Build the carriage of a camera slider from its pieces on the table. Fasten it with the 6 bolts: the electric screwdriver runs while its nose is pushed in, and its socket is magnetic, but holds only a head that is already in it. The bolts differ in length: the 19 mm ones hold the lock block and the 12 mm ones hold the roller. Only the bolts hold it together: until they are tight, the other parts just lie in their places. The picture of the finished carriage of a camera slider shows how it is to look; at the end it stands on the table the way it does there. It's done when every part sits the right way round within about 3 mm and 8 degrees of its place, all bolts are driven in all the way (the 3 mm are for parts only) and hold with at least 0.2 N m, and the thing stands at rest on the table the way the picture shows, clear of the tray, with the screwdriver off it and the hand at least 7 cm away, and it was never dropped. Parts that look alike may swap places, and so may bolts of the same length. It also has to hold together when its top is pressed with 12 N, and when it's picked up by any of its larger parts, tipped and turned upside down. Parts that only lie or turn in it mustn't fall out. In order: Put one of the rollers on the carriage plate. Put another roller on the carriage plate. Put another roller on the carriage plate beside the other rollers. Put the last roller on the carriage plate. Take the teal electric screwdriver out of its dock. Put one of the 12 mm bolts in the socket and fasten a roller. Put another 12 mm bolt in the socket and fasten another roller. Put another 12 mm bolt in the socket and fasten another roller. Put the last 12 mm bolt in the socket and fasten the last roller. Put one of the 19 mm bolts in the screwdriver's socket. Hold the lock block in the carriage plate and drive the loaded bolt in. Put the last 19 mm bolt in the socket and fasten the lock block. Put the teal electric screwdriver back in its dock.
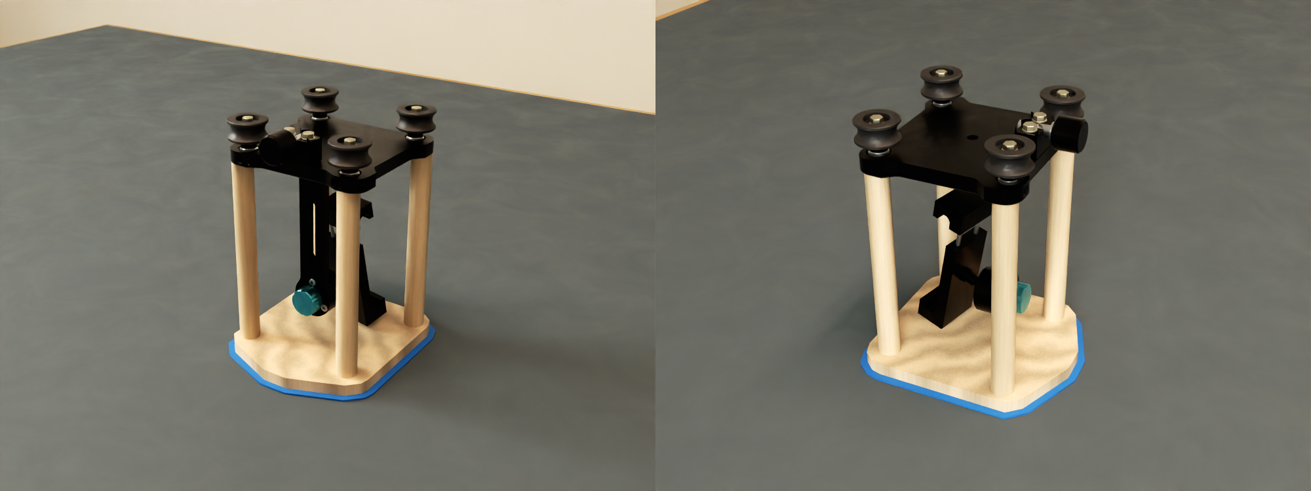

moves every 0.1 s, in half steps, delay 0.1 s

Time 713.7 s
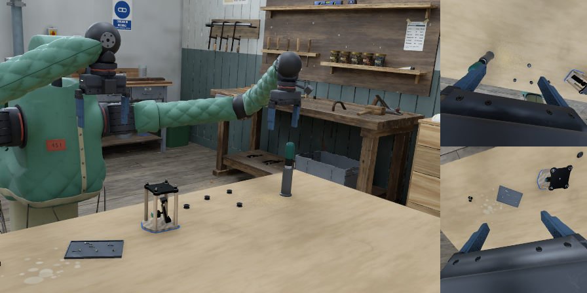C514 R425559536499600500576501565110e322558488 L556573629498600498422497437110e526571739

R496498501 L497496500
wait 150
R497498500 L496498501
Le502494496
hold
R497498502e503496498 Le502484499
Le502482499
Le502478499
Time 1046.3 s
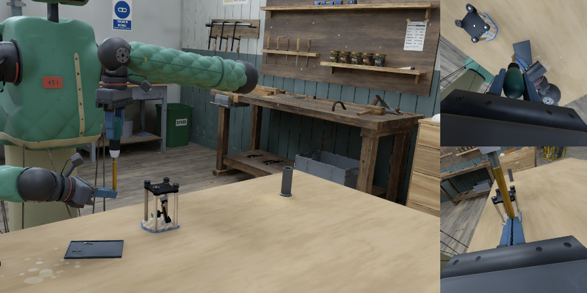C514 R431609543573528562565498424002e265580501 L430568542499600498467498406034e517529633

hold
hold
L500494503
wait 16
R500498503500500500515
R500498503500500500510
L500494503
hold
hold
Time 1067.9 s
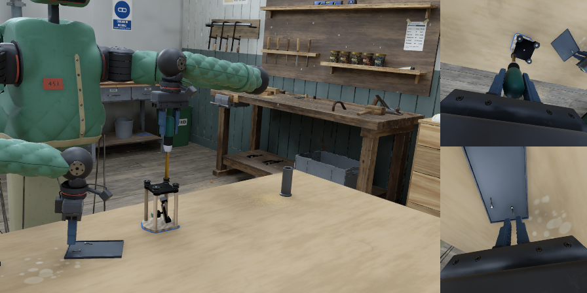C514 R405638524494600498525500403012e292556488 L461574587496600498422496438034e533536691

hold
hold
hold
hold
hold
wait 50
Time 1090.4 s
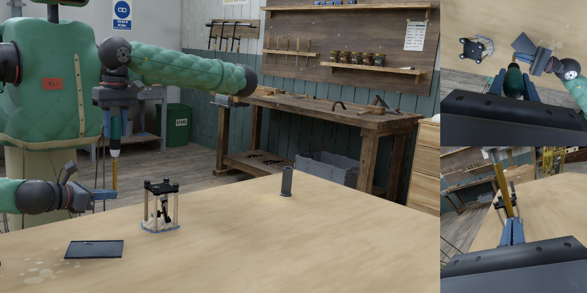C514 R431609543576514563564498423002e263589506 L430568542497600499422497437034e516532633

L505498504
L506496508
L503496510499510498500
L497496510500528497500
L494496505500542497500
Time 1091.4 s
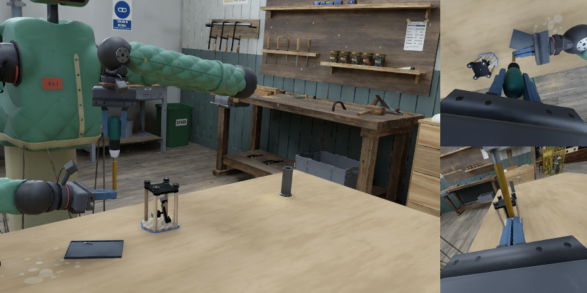C514 R431609543576514563564498423002e263589506 L430568542497600500401497488034e516533632

L503498508499552498500
L499498508499548498500
L496498505500526497500
L497496502502492499500
L498496501502464499500
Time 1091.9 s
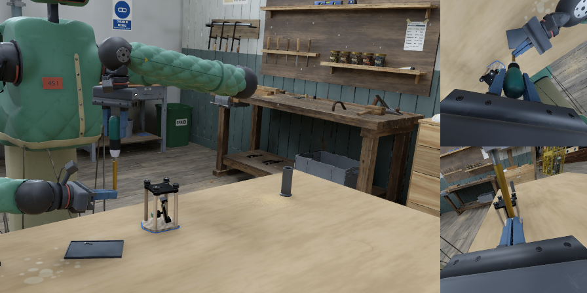C514 R431609543576514563564498423002e263589506 L430568543497600501403497523034e516533633

L500498500500448500500
L501498502500442500500
L501496504500440500500e499500498
L501496504500440500500
L501498504500440500500
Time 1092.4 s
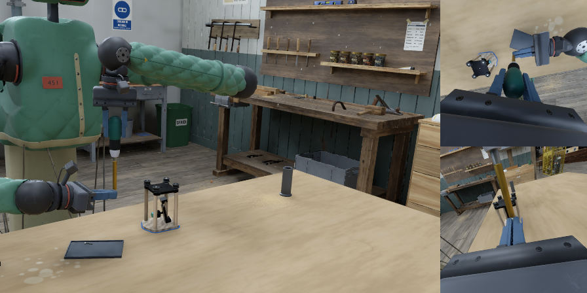C514 R431609543576514563564498423002e263588506 L430568542497600500404497473034e516533632

L500500503500442500500
L500496503500440500500e499500498
Re509512498 L500496503500442500500
L499498506500448500500e499502498
Re508514497 L499500506500462500500
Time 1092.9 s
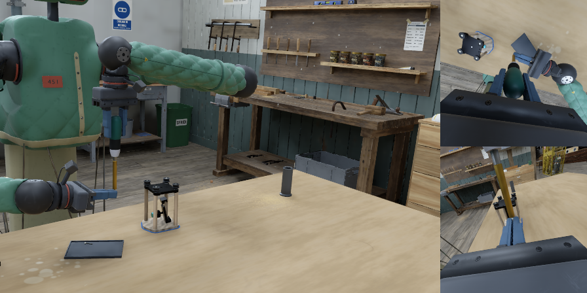C514 R431608543576514563564498423002e263588506 L430568542497600499429497430034e516532632

L500490503500482500500e499498498
Re507512500
L500492503e498498497
Re509514498
Le499498498
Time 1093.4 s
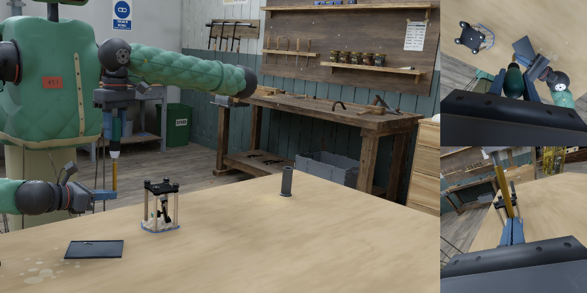C514 R431609543576514563564499423001e263589506 L430569542498600499442498418034e516533633

Re509514498
Le499498498
Re509514498
Le498498497
hold
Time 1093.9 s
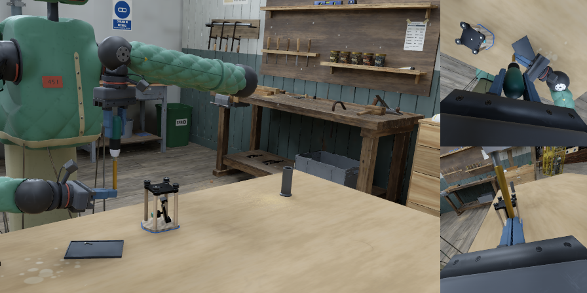C514 R431608543576514563564498423001e263588506 L430567542498600498442497418034e516532632

L502488503
L501496504
hold
hold
hold
hold
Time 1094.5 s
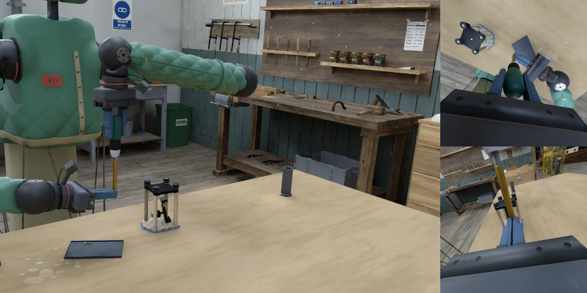C514 R431608543576514563564498423001e263588507 L430568542498600499442497419034e516532633

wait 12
R500500503498500501514
R500500503498500501511
hold
R500498503500500500500
hold
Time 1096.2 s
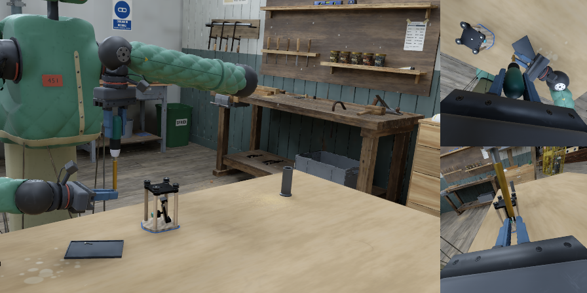C514 R431609543576514563564498423012e263588506 L430567542498600499442498418034e516532633

R497496500
R493496498
R489494495
R486494491498500501500
R475496483492500503500 L501494504
R464500474485498506530 L501492504
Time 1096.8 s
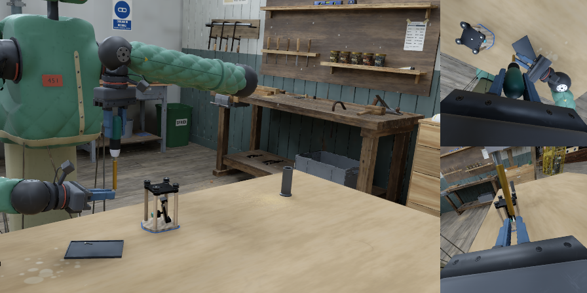C514 R429608541576515563564498423012e261587507 L430567542498600499442498418034e516532633

R451506467473496510500 L500488503
R442512458463494514500 L502488506
R432518451453492520500 L508486511
R427522447446488525500 L518486521500502500500
R423522445445484526500 L532488536500506500500
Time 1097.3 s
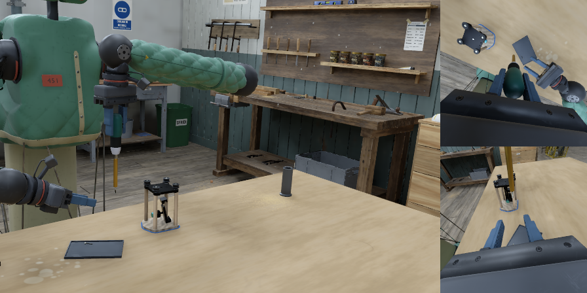C514 R415612531571540559568484428042e251570504 L431566543498600499442498419034e517531634

R421524446447480526500e481440491 L546490553498508501500
R420522445447478529500 L560492565498508501500
R420522445448476531500 L569492571500510500500
R419524448452476533500 L570492572502510499500
R420526445453474534500 L569492571500510500500
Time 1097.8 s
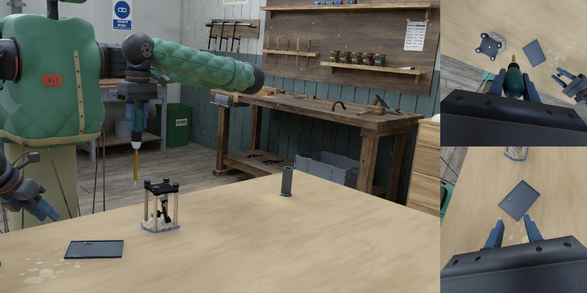C514 R393619515547580539584473454042e243553502 L444564556497600498436497423034e525532652

R423526445456472535500 L568494569500512500500e524500594
R425524448459470535500 L568494572500512500500
R430522452463472534500 L567494575500510500500
R442524461471478531500 L567496575500510500500
R457522472481484524500 L566492573502510499500
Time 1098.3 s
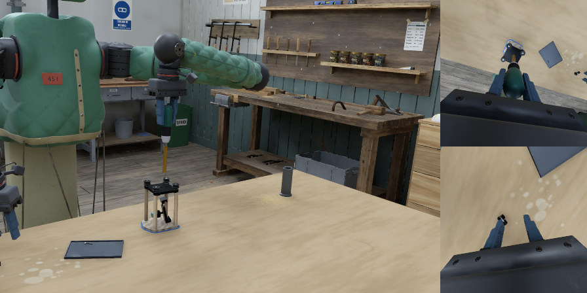C514 R372626499513599510598489485042e241548502 L463564575497600498429497430034e532531680

R474522485489488515500 L563492568502510499500
R488520494493494508500 L558494562500510500500
R497514502 L547496550500508500500
R501510502 L534496537500504500500
L521496522500502500500
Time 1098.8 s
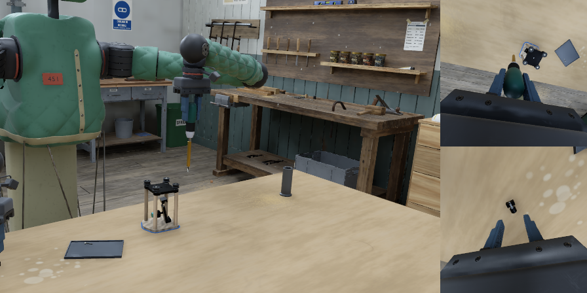C514 R366631495500600500600500494042e242549502 L479563592497600498423497437034e533531705

R501500502
hold
hold
hold
hold
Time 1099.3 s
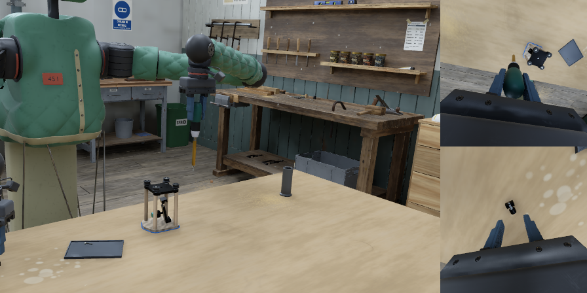C514 R366632494500600500600500494042e243549502 L482563595497600499422497437034e532531709

hold
hold
L500496503
hold
hold
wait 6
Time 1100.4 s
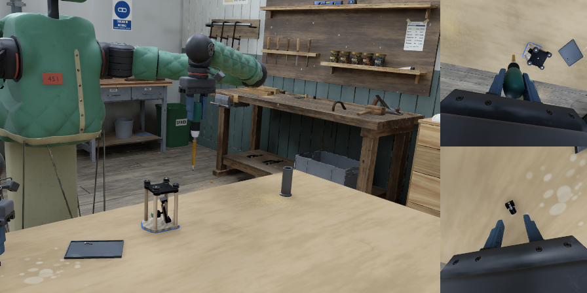C514 R366632495500600500600500494042e242549502 L482563595497600499422497437034e532531709

hold
hold
hold
hold
hold
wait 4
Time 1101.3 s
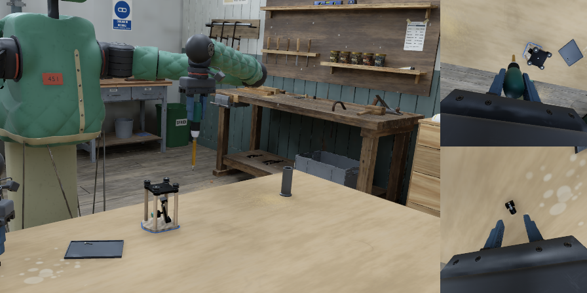C514 R366632495500600500600500494042e242549502 L482563595497600499422497437034e532531709

hold
hold
hold
hold
hold
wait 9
